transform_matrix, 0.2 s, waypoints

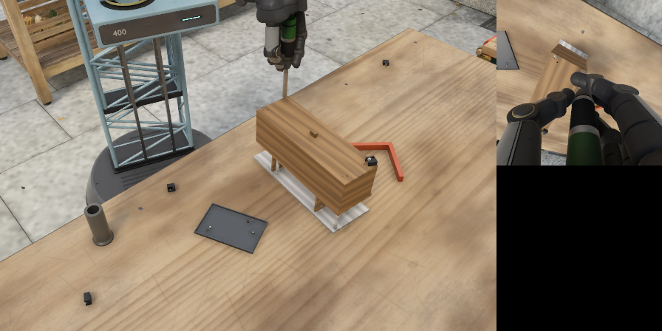R 527 266 1043, 12 9 -99, -64 77 0, 23, tips 0 -19 176, 30 -4 174, 0 28 178, -30 0 177. Base. Camera 1377 -184 1638, -65 28 -71, 39 92 0
matrix: -0.757 -0.643 0.119 0.527 -0.636 0.766 0.095 0.266 -0.152 -0.004 -0.988 1.043; gripper: 0.023; thumb: 0.000 -0.019 0.176; index: 0.030 -0.004 0.174; middle: 0.000 0.028 0.178; ring: -0.030 0.000 0.177
base: 0.000 0.000 0.000

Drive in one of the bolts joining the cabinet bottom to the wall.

matrix: -0.757 -0.643 0.118 0.527 -0.635 0.766 0.095 0.266 -0.152 -0.003 -0.988 1.043; gripper: 0.009; thumb: 0.000 -0.004 0.170; middle: 0.000 0.006 0.171; ring: -0.030 -0.001 0.177
